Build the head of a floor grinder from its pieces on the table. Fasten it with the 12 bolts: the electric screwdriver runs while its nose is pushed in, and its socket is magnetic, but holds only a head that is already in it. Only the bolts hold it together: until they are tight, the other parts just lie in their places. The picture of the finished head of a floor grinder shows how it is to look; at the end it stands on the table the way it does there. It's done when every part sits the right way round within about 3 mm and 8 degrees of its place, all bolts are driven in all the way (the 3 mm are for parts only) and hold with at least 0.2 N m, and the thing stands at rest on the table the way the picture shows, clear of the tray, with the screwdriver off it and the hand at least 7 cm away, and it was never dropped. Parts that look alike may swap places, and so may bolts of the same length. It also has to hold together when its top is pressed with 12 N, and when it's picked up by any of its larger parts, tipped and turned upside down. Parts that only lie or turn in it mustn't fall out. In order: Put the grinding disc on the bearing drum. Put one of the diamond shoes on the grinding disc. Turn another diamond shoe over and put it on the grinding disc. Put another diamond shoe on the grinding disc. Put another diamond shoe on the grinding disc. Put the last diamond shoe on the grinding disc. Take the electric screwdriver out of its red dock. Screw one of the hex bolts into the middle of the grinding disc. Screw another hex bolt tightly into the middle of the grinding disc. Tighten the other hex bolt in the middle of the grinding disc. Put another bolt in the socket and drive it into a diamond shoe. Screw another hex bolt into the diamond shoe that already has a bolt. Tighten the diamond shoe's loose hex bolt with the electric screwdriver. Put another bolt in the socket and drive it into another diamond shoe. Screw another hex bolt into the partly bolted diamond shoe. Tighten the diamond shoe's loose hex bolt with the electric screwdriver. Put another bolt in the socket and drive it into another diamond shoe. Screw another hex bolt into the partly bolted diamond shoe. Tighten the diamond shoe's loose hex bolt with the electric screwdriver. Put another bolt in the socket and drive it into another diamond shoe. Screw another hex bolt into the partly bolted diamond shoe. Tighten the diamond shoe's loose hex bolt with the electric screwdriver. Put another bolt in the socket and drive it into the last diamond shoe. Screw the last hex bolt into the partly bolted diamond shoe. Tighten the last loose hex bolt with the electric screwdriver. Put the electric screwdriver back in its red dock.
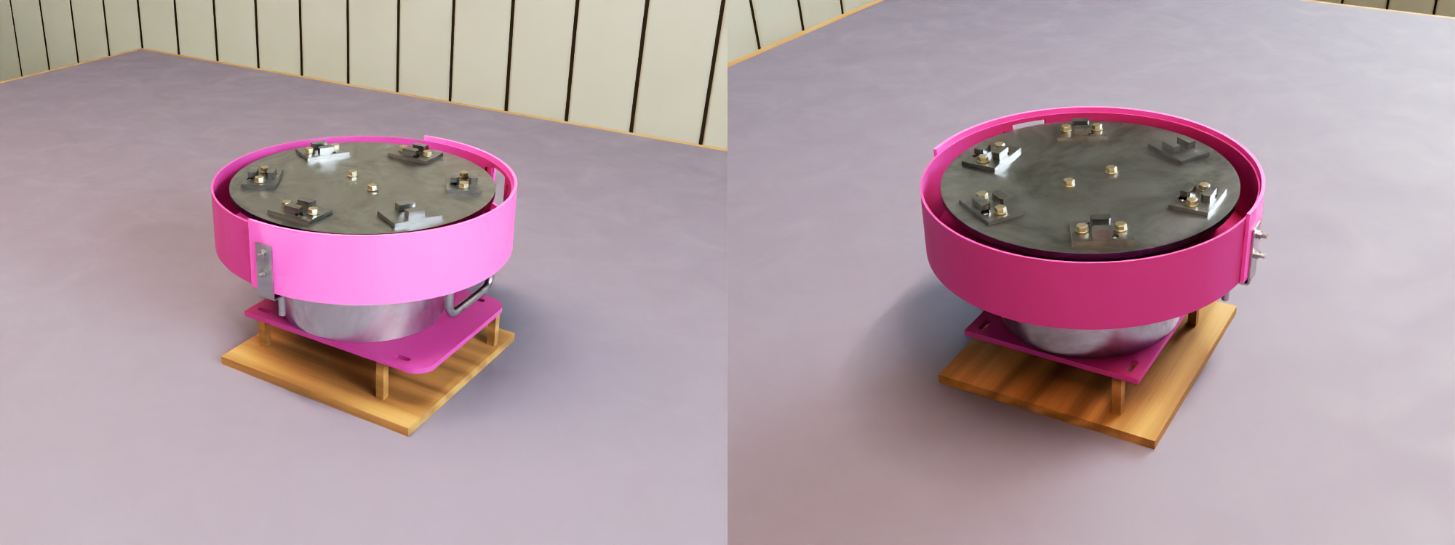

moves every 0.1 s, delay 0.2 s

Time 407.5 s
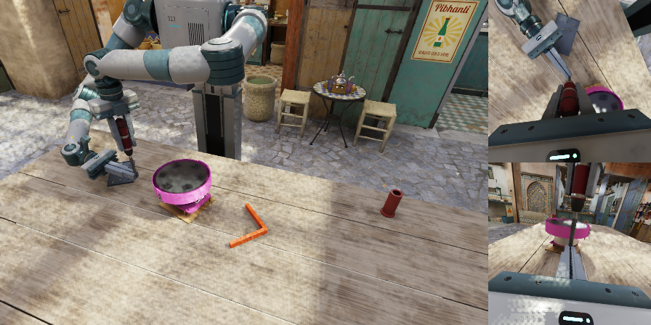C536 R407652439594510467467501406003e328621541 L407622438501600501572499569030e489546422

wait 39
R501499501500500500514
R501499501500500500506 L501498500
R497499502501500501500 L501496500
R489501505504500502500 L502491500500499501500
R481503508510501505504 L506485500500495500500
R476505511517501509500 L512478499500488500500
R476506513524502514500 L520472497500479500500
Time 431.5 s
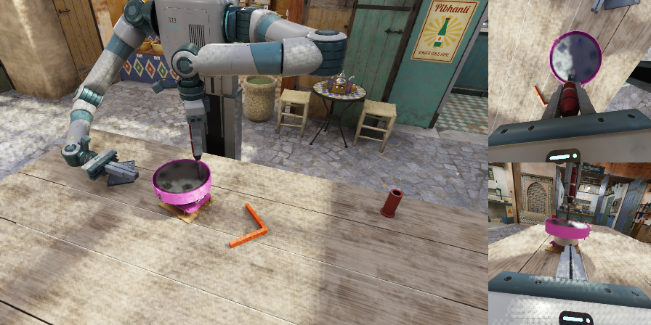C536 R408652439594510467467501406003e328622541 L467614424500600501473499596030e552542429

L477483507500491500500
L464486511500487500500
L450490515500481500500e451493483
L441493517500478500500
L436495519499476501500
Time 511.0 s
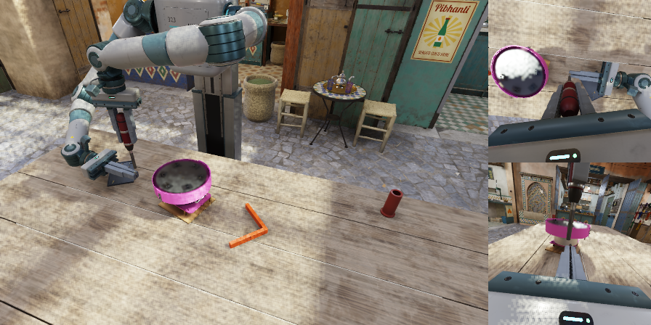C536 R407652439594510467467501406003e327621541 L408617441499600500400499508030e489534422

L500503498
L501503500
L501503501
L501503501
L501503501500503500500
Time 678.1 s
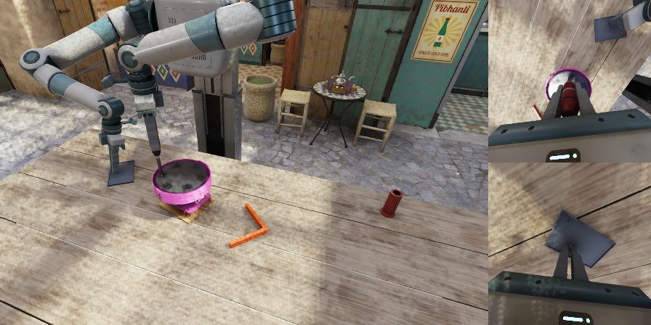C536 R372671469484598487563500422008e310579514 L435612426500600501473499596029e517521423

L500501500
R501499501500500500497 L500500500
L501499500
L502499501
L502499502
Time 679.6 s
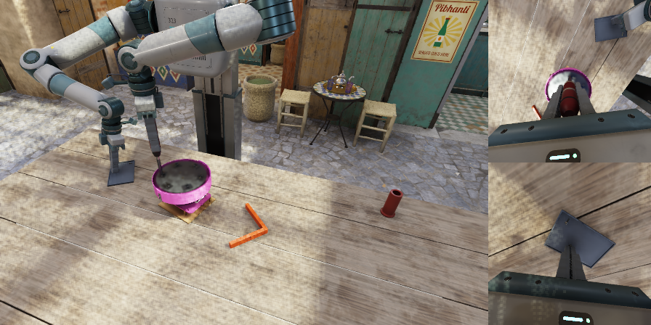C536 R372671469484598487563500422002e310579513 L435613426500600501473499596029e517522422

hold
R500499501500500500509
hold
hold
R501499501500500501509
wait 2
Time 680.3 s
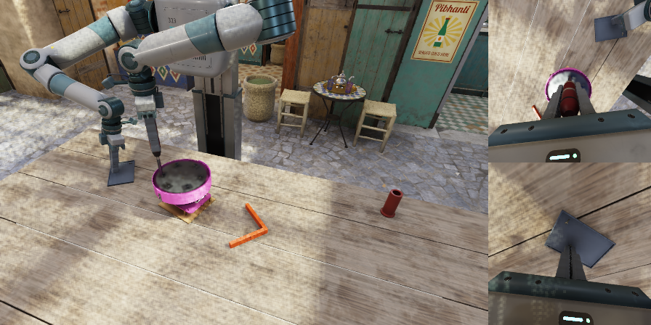C536 R372671469484598487563500422003e310579514 L435613426500600501473499596029e517522422

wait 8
R500499500
hold
R500496500499500499500 L501501501
R501493501499501498500
R503487500499502495500 L501502501
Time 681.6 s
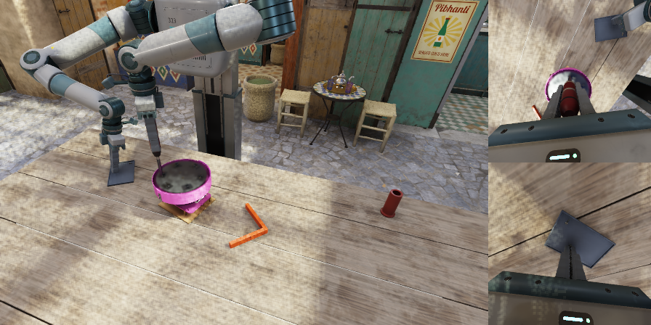C536 R372671469484598488563501422003e311579513 L435613426500600501473499596029e517522422

R505482498498504492500
R510479494497508485500 L501502501
R515478490496511479500 L501502501
R520479486495515472500 L501503501
R524479483495517467500
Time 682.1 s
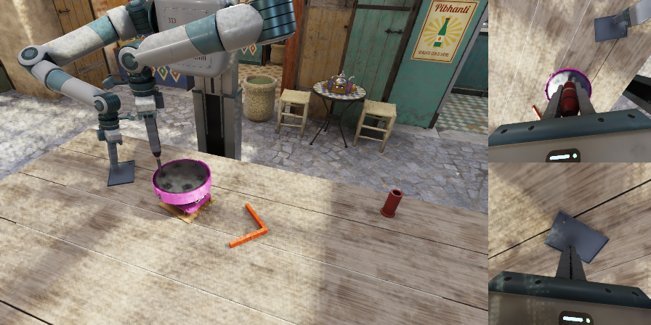C536 R374665468494599485557491419003e306576519 L435613426500600501473499596029e517522422

R526479481497518463500
R526479481498517462500e485501536
R526479480500517461500 L501503501
R526479479501516461500
R526481478503516461500
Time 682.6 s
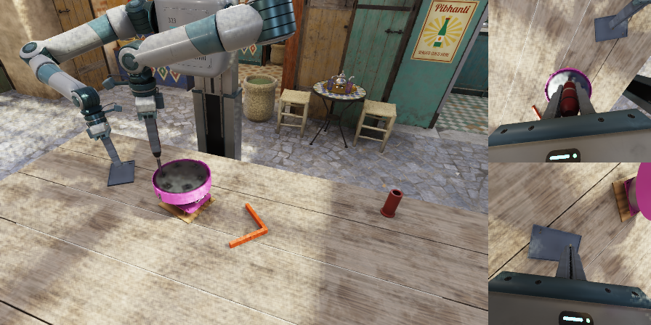C536 R383658462531593478530469410003e301576531 L435614426500600501473499596029e517522422

R525484476504515461500
R524489475506514460500
R523493474507512460500
R522495474508510460500
R522495474509509461500
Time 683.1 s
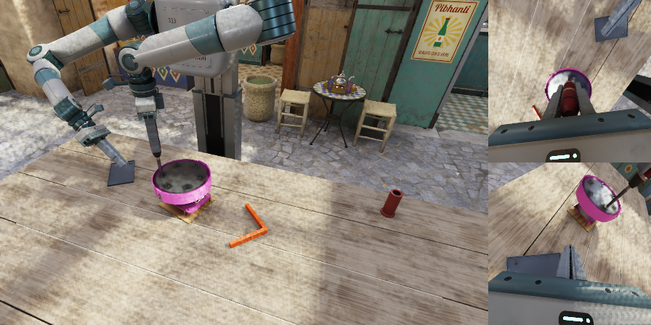C536 R393651453570566471492467406003e300582539 L435614426500600501473499596029e517522422

R522496477509507463500
R522498480509505467500
R521501484507503475500
R519503488505502482500
R516503493503501489500
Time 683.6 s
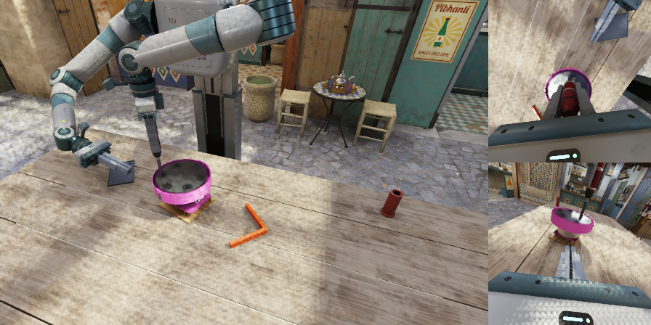C536 R402650442591525468469490405003e313606540 L435614426500600501473499596029e517522422

R512504497502501493500 L501502501
hold
R504501500
L501502501
hold
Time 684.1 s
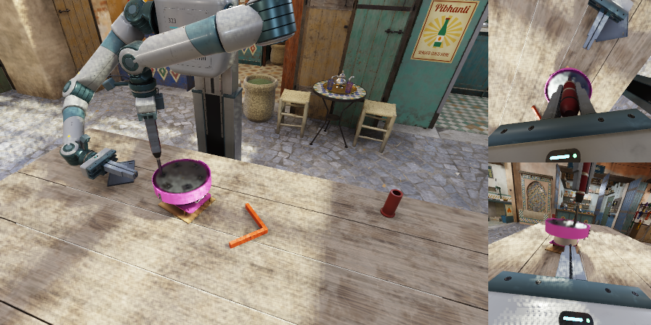C536 R407652439594510467467501406003e322616538 L435614426500600501473499596029e517522422

hold
hold
hold
hold
hold
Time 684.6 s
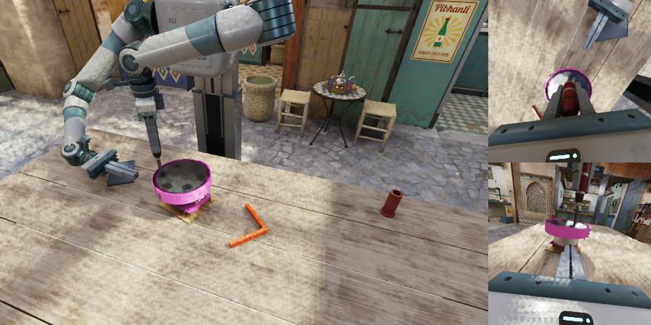C536 R408652439594510467467501406003e322616538 L435614426500600501473499596029e517522422

hold
hold
hold
hold
hold
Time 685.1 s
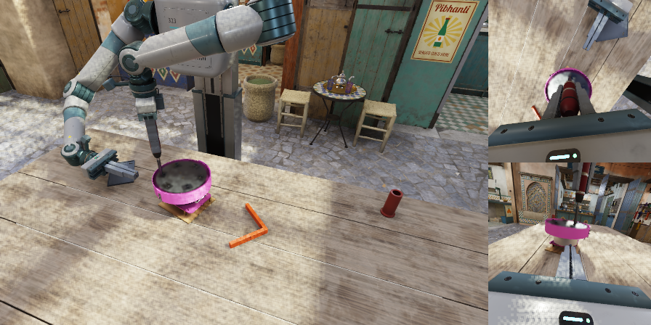C536 R408652439594510467467501406003e322616538 L435614426500600501473499596029e517522422

hold
L502502500
hold
hold
hold
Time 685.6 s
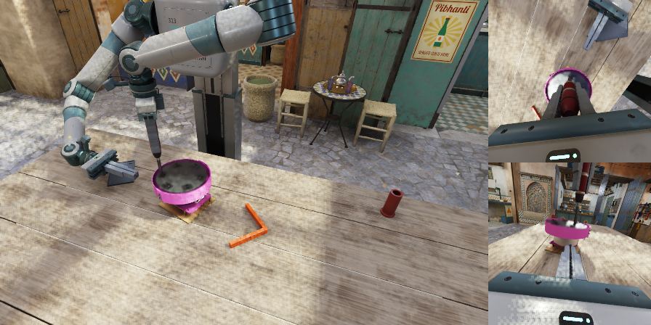C536 R408652439594510467467501406003e322616538 L435614426500600501473499596029e517522422

L501502501
hold
hold
hold
hold
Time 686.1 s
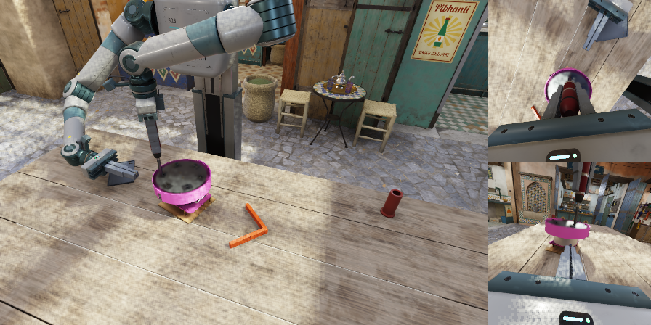C536 R408652439594510467467501406003e322616538 L435614426500600501473499596029e517523422

hold
hold
hold
hold
L501502501
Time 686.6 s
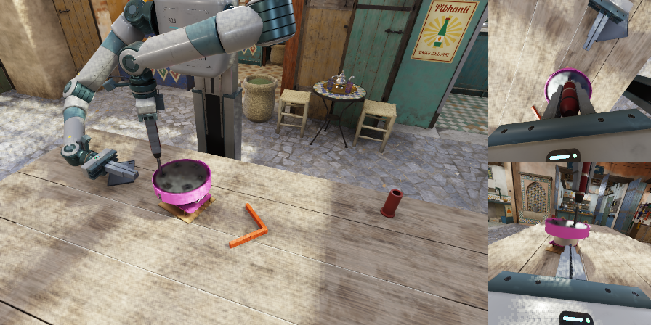C536 R408652439594510467467501406003e322616538 L435615426500600501473499596029e517523422

hold
hold
L501502501
hold
L501503500
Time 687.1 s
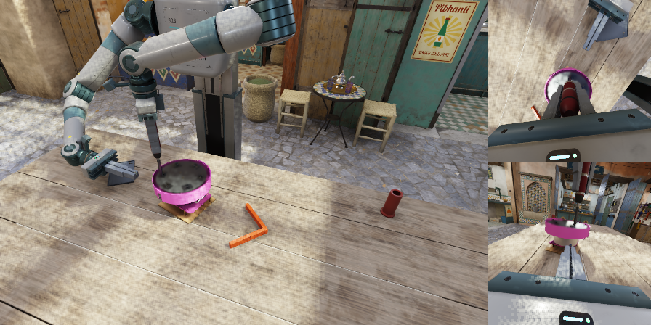C536 R408652439594510467467501406003e322616538 L435615426500600501473499596029e517523422

hold
L501504500
hold
L501504501
hold
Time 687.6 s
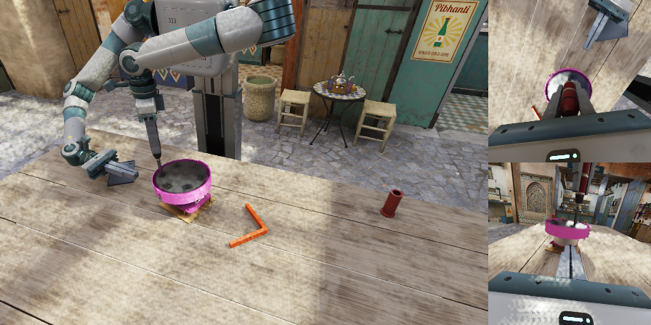C536 R408652439594510467467501406003e322616538 L435615426500600501473499596029e517523422

hold
hold
L501504500
hold
hold
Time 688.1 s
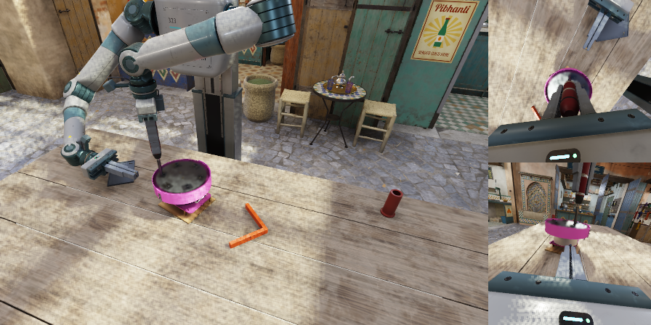C536 R408652439594510467467501406003e322616538 L435615426500600501473499596029e516523422

hold
hold
hold
hold
hold
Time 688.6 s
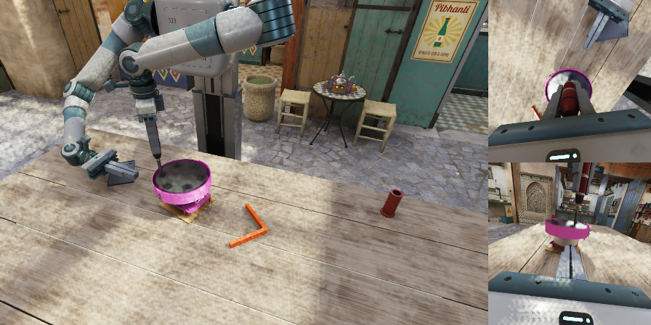C536 R408652439594510467467501406003e322616538 L435615426500600501473499596029e516523422

hold
hold
L501502501
L501500501
L501496501e499495501
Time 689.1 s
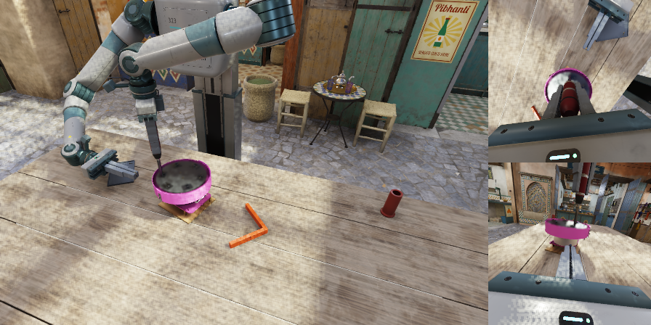C536 R408652439594510467467501406003e322616538 L435615426500600501473499596029e516523422

L501491501
L501490504
L502489508
L502490513
L502494515
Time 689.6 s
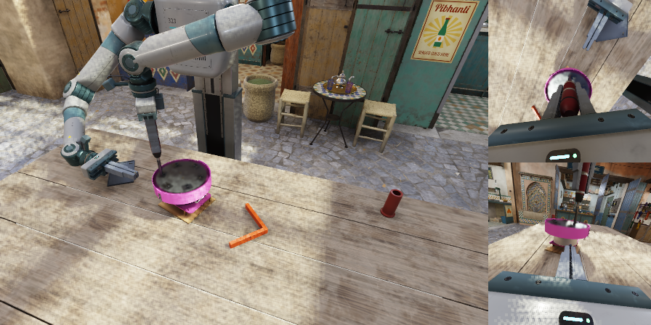C536 R408652439594510467467501406003e322616538 L435614426500600501473499596029e516521423

L502498513
L501500508
hold
hold
hold
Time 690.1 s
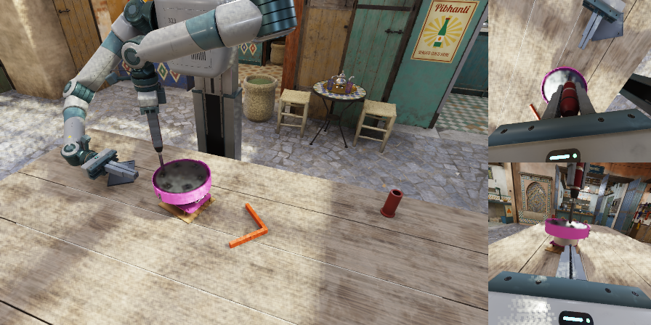C536 R408652439594510467467501406003e322616538 L436612431500600501473499596029e517520423

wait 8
L500500502
L500501502
L500502502
hold
L501501501
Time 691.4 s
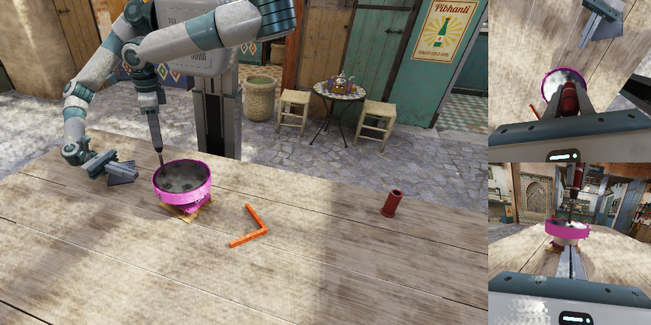C536 R408652439594510467467501406003e322616538 L435613431500600501473499596029e516520423

hold
L501500501
L501501501
hold
L501502501
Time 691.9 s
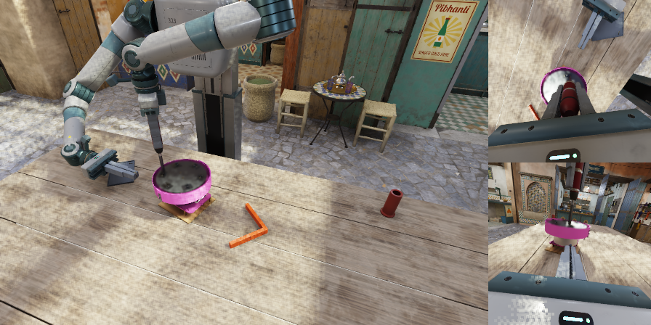C536 R408652439594510467467501406003e322616538 L435613431500600501473499596029e516520423

hold
hold
L501502501
L501503501
hold
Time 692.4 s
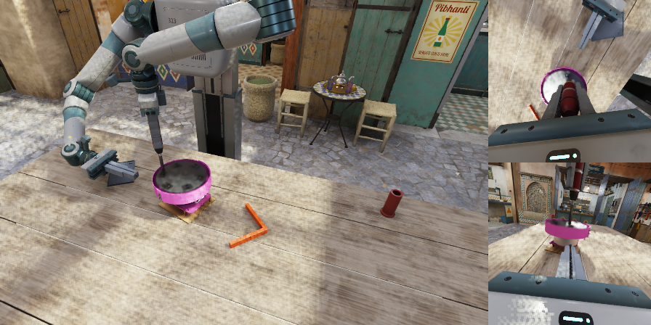C536 R408652439594510467467501406003e322616538 L435613431500600501473499596029e516521423

hold
L501503501
hold
hold
hold
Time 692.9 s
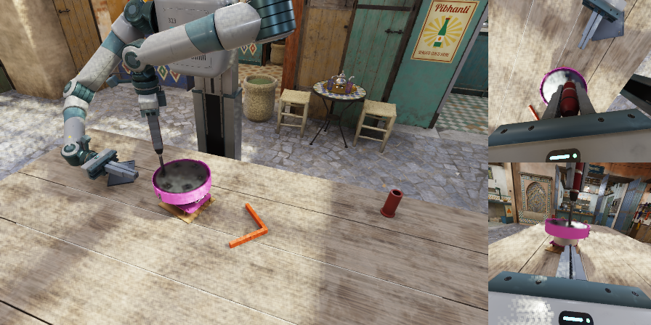C536 R408652439594510467467501406003e322616538 L435614431500600501473499596029e516521423

L501502501
hold
L501503501
hold
hold
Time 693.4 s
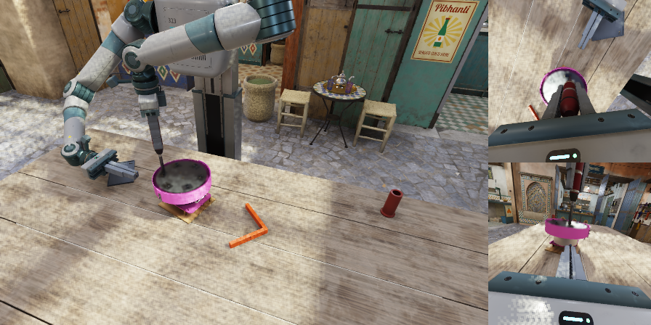C536 R408652439594510467467501406003e322616538 L435614431500600501473499596029e516521423

hold
L501503501
hold
hold
L501503501
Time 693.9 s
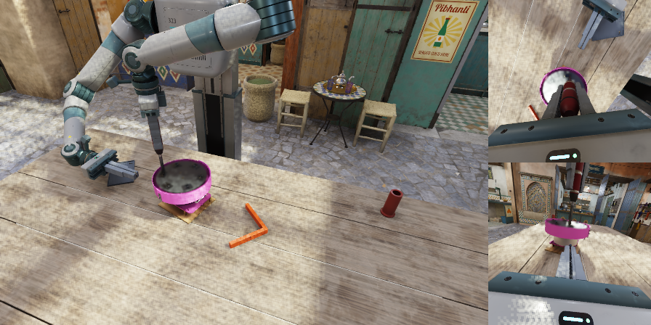C536 R408652439594510467467501406003e322616538 L435614431500600501473499596029e516521423

hold
hold
L501503501
hold
L501504501
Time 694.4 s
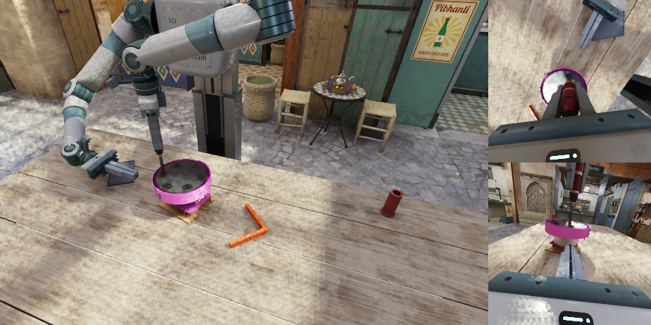C536 R408652439594510467467501406003e322616538 L435615431500600501473499596029e516521423

hold
L501504501
L501504501
hold
L501504501
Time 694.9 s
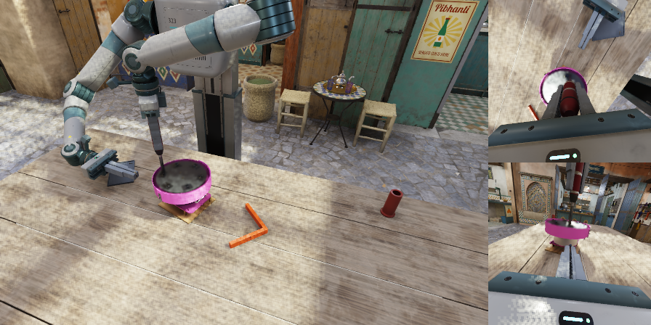C536 R408652439594510467467501406003e322616538 L435615431500600501473499596029e516522422

L501504501
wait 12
L501502501
L501499501
L500493501
L499489502500498500500
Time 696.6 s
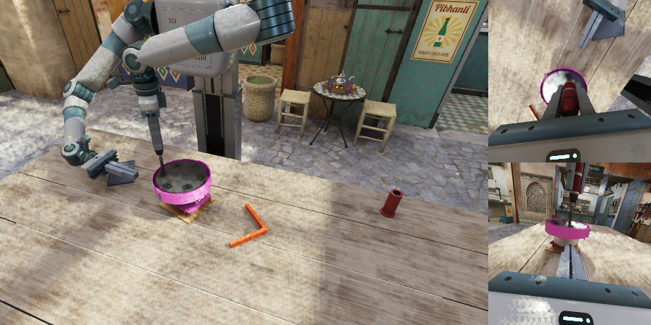C536 R408652439594510467467501406003e322616538 L435615431500600501473499596029e516522422

L496486504500494500500
L490482506500487500500
L482483509500478501500
L475488510500469500500e473488502
L470492512500463500500
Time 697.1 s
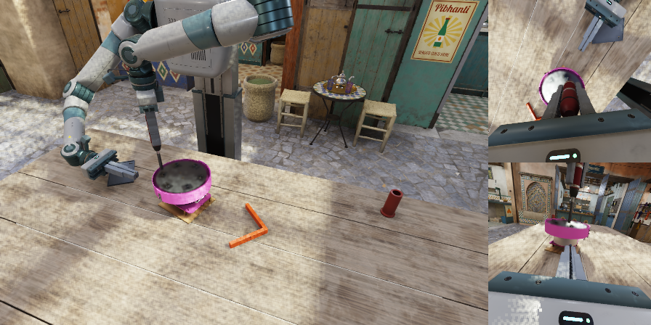C536 R408652439594510467467501406003e322616538 L432610433500600501462499592029e514519423

L467494512500460500500
L466494513499458500500
L466495513499457501500
L467497512499457501500
L469500511500459501500e464495506
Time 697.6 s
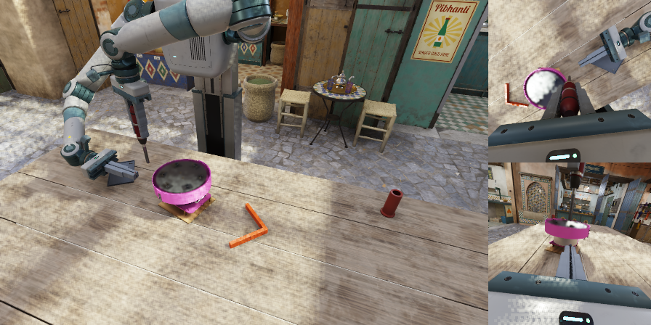C536 R408652439594510467467501406003e322616538 L419608437500600500418500558029e499514425

L474507509500464500500
L480513507500471500500
L488519505500480500500
L495521503500488501500
L498517502
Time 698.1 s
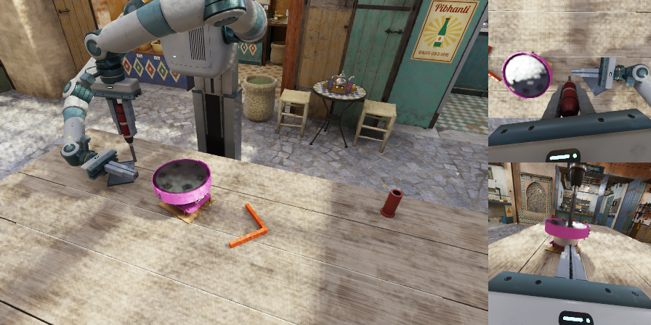C536 R407652439594510467467501406003e322616538 L409611441500600500401500515029e488513427

L500511501
L501505501
hold
hold
hold
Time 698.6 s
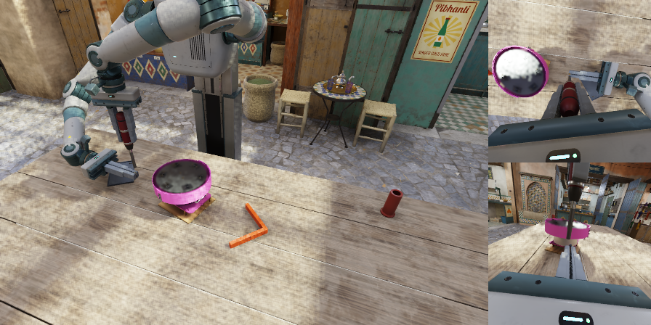C536 R408652439594510467467501406003e322616538 L408617441499600500400499508029e485517426

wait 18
L501499500
L501500497
L500502494
L500503494
L501503497
L501503500
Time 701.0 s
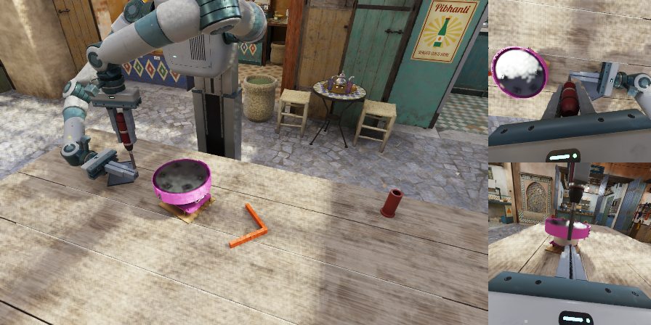C536 R408652439594510467467501406003e322616538 L407617440499600500400499508029e486517426

L501503501
L501503501
L501503501500501500500
L501503501500511500500
L502503500500523500500
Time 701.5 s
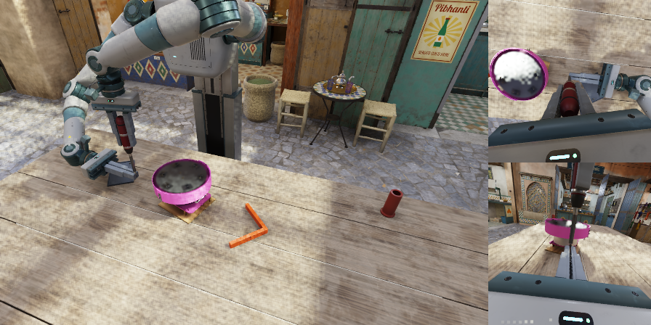C536 R408652439594510467467501406003e322616538 L407619439499600500400499508029e485519426

L502502500500532500500
L502500500500535500500e501507498
L503500500500536500500
L502499500499536500500
L502500500500536500500
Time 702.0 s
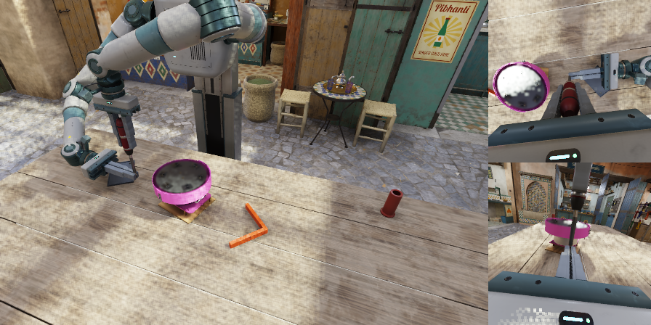C536 R408652439594510467467501406003e322616538 L407621439499600501407499537029e486521425

L502500500500536500500
L502500500500537500500
L501500500500537500500
L501500500500537500500e499505499
L501499500500536500500
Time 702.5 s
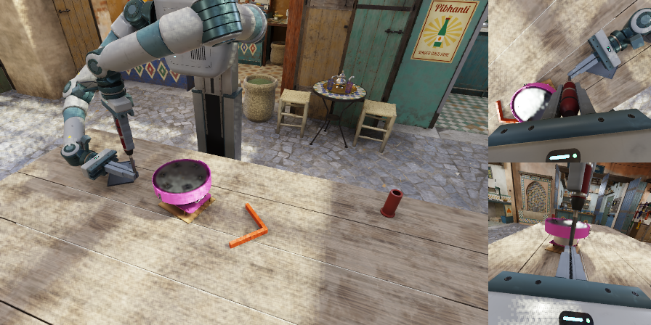C536 R408652439594510467467501406003e322615538 L408621439500600501438499578029e486524424

L501499500500536500500
R501498501 L501499501500536500500
L501499501500537500500
L501499501500537501500
L500500501500537501500
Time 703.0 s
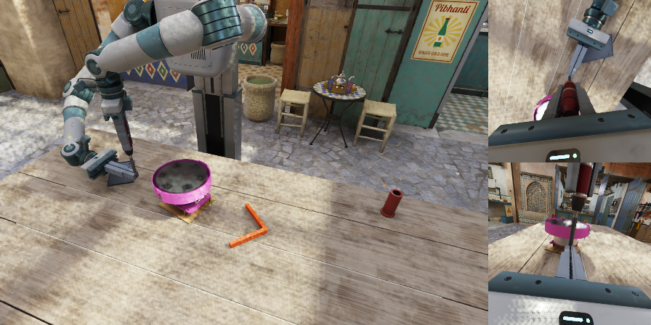C536 R407652439594510467467501406003e322615538 L407621438501600501485499599029e486525424

L500499501500536501500
L500498501500536500500
L500498501500536500500e498503500
L500499501500537500500
L501499501500535501500
